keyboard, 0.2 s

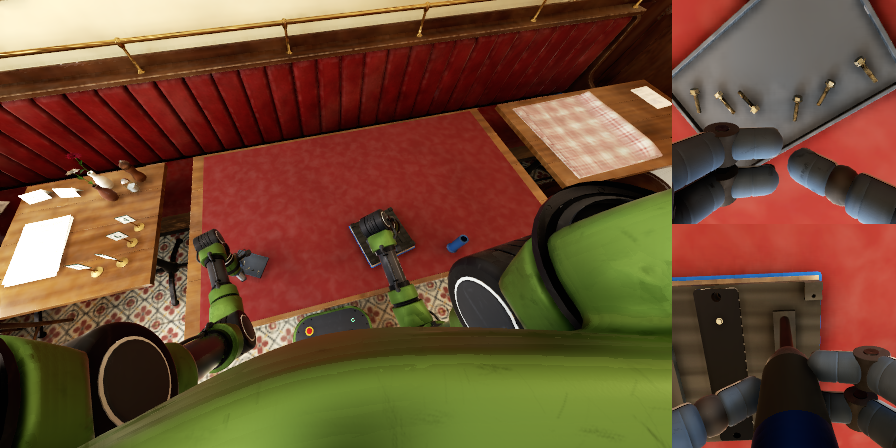R 180 831 333, -1 100 -1, -88 -1 -47, 18, tips 0 -17 126, 12 21 130, -12 16 129. L -403 937 256, -7 99 14, 55 16 -82, 3, tips 0 11 130, 12 -9 131, -12 -10 131. Base. Camera 1738, 0 89 45, 100 0 0

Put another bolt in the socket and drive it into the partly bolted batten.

R> x15
